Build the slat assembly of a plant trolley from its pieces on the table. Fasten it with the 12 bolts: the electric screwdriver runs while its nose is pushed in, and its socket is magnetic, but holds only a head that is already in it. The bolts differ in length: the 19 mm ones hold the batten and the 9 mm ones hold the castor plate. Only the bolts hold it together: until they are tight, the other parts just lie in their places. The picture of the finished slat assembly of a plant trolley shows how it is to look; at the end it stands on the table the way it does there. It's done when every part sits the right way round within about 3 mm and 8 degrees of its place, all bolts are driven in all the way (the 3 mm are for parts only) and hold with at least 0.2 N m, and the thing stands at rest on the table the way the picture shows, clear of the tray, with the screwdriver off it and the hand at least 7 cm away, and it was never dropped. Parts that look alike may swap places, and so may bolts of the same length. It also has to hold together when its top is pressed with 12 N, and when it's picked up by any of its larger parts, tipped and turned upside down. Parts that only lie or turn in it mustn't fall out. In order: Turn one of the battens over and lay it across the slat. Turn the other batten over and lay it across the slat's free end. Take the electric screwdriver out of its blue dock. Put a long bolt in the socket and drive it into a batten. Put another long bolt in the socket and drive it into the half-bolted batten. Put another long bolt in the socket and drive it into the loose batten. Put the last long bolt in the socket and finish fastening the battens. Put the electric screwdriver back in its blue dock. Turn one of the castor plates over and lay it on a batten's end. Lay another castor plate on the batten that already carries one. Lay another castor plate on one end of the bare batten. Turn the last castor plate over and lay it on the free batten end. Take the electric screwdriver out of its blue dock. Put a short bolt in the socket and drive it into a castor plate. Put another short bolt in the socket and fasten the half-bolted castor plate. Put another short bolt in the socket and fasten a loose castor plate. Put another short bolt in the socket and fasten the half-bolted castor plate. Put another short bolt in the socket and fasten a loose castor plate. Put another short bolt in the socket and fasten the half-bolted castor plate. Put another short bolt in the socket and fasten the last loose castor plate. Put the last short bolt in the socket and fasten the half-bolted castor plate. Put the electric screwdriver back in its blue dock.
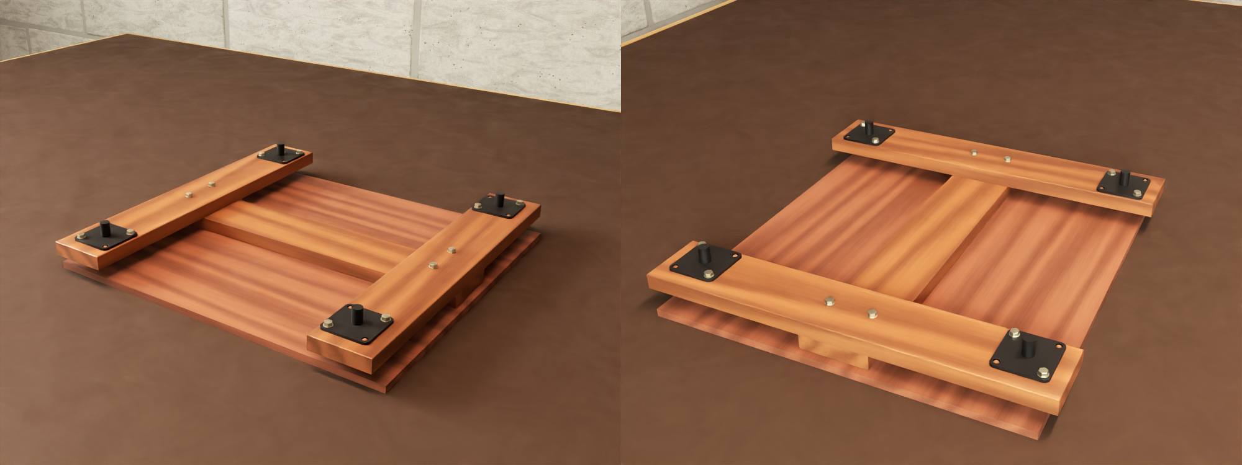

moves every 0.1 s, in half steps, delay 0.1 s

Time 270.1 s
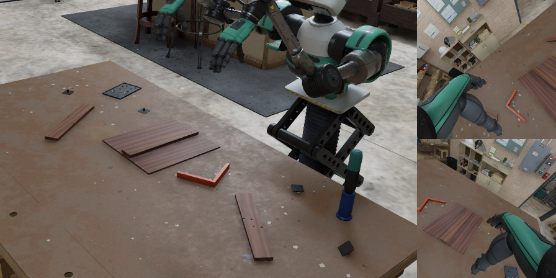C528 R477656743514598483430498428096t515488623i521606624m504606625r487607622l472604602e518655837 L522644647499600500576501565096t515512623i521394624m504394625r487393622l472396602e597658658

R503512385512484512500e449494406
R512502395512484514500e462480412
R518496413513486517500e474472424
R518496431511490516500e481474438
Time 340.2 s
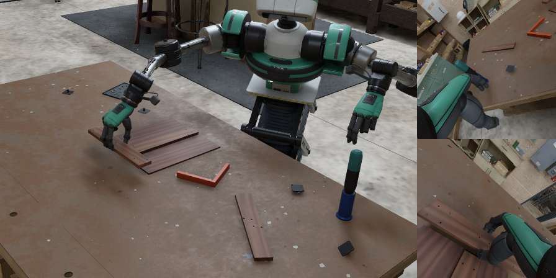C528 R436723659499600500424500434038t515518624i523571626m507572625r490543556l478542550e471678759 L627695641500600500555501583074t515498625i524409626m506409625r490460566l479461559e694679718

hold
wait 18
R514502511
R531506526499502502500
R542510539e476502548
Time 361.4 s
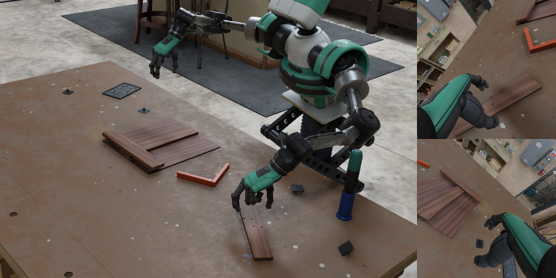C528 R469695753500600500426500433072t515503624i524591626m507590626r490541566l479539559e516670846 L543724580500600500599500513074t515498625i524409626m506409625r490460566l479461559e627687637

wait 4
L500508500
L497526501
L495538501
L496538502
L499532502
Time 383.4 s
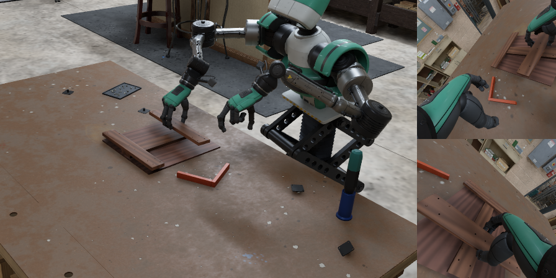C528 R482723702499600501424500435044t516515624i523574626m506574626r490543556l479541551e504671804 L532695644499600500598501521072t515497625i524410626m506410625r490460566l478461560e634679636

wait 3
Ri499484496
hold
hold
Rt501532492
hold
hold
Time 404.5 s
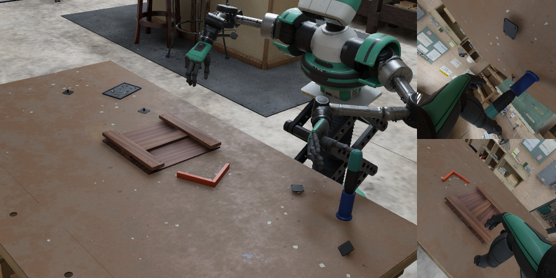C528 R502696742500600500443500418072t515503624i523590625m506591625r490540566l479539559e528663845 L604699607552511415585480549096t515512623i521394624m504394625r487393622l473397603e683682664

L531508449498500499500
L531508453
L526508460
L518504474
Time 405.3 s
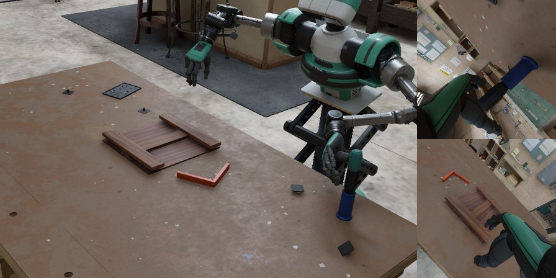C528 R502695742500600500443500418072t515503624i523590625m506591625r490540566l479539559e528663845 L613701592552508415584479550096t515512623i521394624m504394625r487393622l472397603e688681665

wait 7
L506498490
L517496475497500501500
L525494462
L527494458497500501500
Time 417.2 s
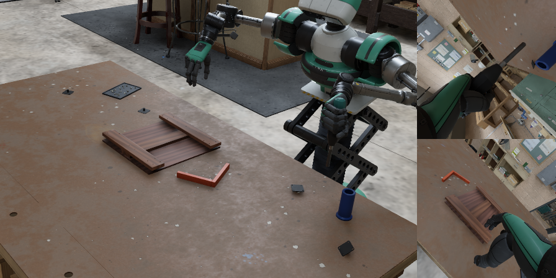C528 R502695742500600500443500418072t515503624i523590625m506591625r490540566l479539559e528663845 L605673602534508406592479532000t537435602i519466573m506467572r491471570l480472568e692674666

L451496578504520500500
L449496577504520500500l498489476
L445498579505522499500
L444500581505522499500t497490494
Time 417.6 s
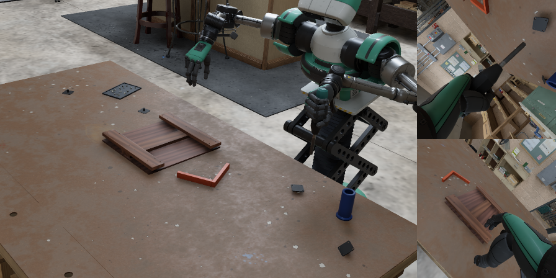C528 R502695741500600500443500418072t515503624i523590625m506591625r490540566l479539559e528663845 L593673618519509402596478517000t537435602i519466573m506467572r491471570l480472568e689674664

L444498581504522500500e463504492
L447500580504520500500
L452498576504520500500
L462498563504516500500
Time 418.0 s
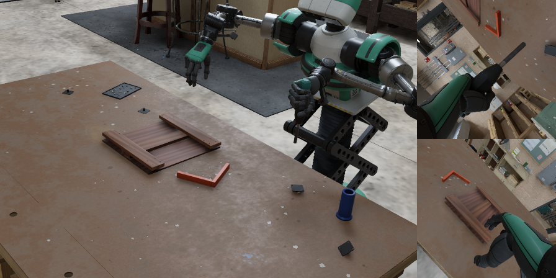C528 R502696742500600500443500418072t515503624i523590625m506591625r490540566l479539559e528663845 L581673635504512401597477501000t536435602i519466573m506467572r491471570l480472568e681676663

L474496547503512499500i502492480
L485496528l497490477
L493496512503504499500
L499496502
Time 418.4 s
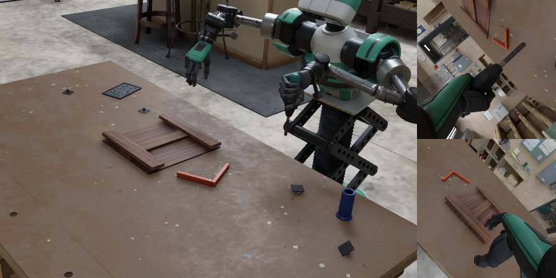C528 R502695742500600500443500418072t515503624i523590625m506591625r490540566l479539559e528663845 L574674646495513401597476492000t537435602i520466573m506467572r491471570l480472568e675677662

hold
hold
L502498501
B501498500
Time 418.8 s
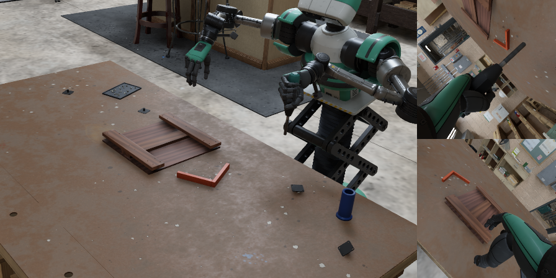C528 R502695742500600500443500418072t515503624i523590625m506591625r490540566l479539559e528663845 L574673646494513401597476491000t537435602i520466573m506467572r491471570l480472568e676677662

B503492500
B505483500
B508474500
Li501492479l498489477 B511465500
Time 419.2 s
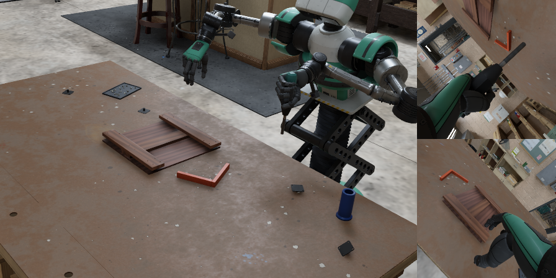C528 R498695744500600500443500418072t515503624i523590625m506591625r490540566l479539559e525663847 L570674648494513401597477491000t537435602i520466573m506467572r491472570l480472568e673677664

B514458500
B516451501
B518446501
B519440500
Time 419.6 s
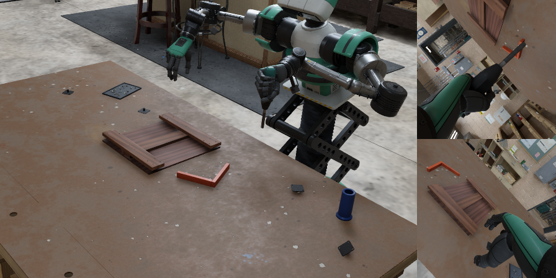C528 R481695754500600500444500417072t515503624i523590625m506591625r490540566l479539559e509663856 L554674658494513401597477491000t536435602i519466573m506467572r491472570l480472568e657677673

B521436500
Ll497490477 B522433500
B522432500
B522431500
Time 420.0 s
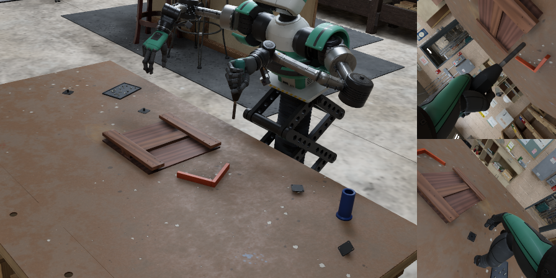C528 R457695769500600500444500417072t515503624i523590625m506591625r490540566l479539559e485663870 L529673673494513401597477491000t536435602i519466573m506467572r491472570l480472568e634677688

B522432501
Lr498487477 B522434501
B521437500
Lm498491482 B519441500
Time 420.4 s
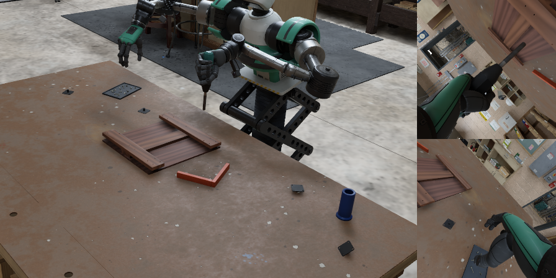C528 R431695784500600500444500417072t515503624i523590625m506591625r490540566l479539559e460663886 L504673689494513401597476491000t536435602i519466573m506467572r491471570l480472568e608677703

B517446500
B516452500
Ll498489477 B514459500
B511467500
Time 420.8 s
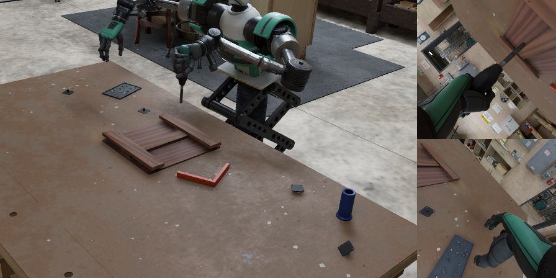C528 R413696795500600500444500417072t515503624i523590625m506591625r490540566l479539559e439663898 L486673700494513401597476491000t536435602i519466573m505467572r491471570l480472568e588677716

B508476500
B505484500
hold
hold
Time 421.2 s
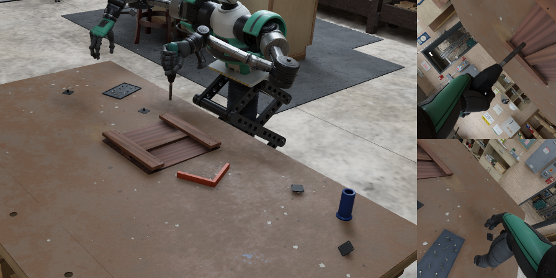C528 R403696801500600500444500417072t515503624i523590625m506591625r490540566l479539559e429663904 L475673706494513401597476491000t536435602i519466573m505467572r491471570l480472568e578677722

Lm499492482
hold
Ll497490477
hold
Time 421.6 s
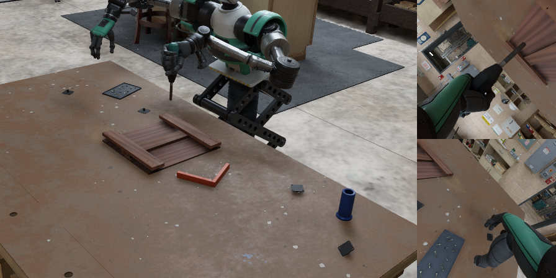C528 R404695801500600500444500417072t515503624i523590625m506591625r490540566l479539559e429663905 L476673705494513401597477491000t536435602i519466573m505467572r491471570l480472568e578677722

hold
hold
Li502492480
hold
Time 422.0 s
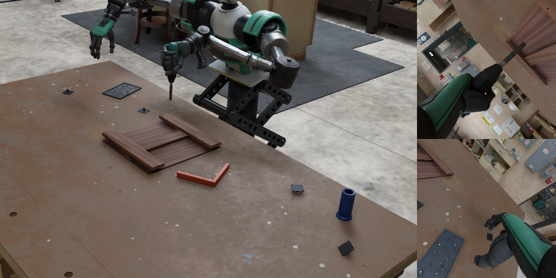C528 R404695801500600500444500417072t515503624i523590625m506591625r490540566l479539559e429663905 L476673705494513401597477491000t537435602i520466573m505467572r491471570l480472568e577677722

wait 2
Rt500498500i500502500m500495499 Li501492480
Rt500494500i497507500m499481492
Rt500489500i494512500m499460473 Lt498490494l498489477
Rt500487499i493512499m500461459
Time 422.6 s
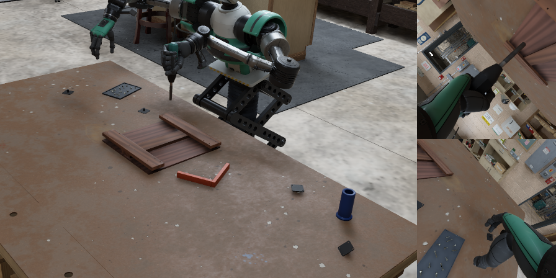C528 R404695801500600500444500417071t515499625i522595626m505576620r490540566l479539559e429663905 L476673706494513401597477491000t537435602i519466573m505467572r491471570l480472568e578677722

Rt500491498i495507498m501476460
hold
Lt497490493
hold
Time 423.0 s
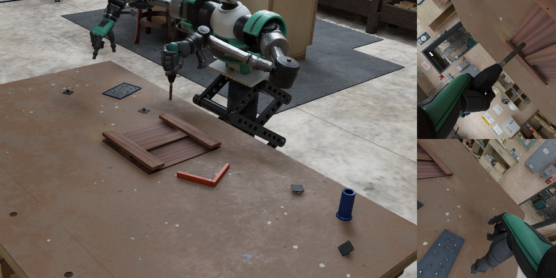C528 R404695801500600500444500417070t515489623i516605624m506544577r490540566l479539559e429663905 L476673706494513401597477491000t537436603i519466573m505467572r491471570l480472568e578677722

hold
hold
Ll497490477
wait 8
Ll498489477
hold
hold
hold
hold
Lt497491495
hold
hold
Ll497490477
hold
hold
hold
hold
Rt500502501i500498501 Lt497490494
R502502504500502500500t500512502i500488502
R505508508498506499500t500516501i500483498
R508518510497512498500t500514497
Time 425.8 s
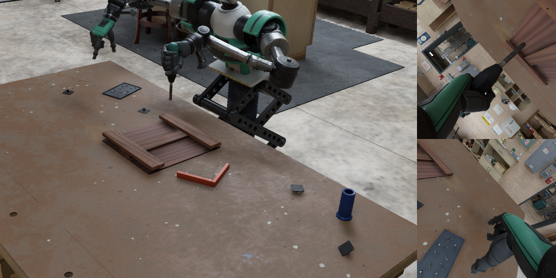C528 R404696801500600500443500418066t515491624i515601625m506543575r490540566l479539559e429663905 L476673706494513401597477491000t537436603i519466573m505467572r491471570l480472568e578677722

R512524512495516497500t500510492i500490490 Ll498489477
R517530515495520497500t500511484i500489484 Lt497490493
R519534519496524495500t501509486i501489487
R521536520494524494500t501511490i501490493
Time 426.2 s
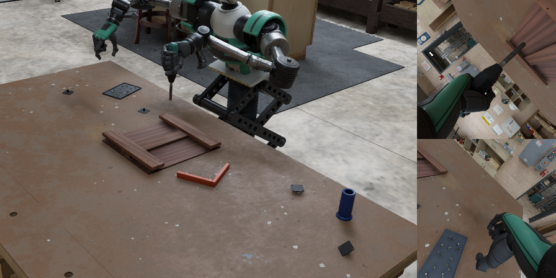C528 R406701803502600497434499424037t516510616i515581615m506543575r490540566l479539559e430665908 L476673706494513401597476491000t537436603i519466573m505467572r491471570l480472568e578677722

R520538521493526496500t501511496i501491499 Lm499491482
R520538521493526496500t501510499i502488500
R522540522494526494500t501509500i502488500
R521540524494526494500i501490500 Ll497489477
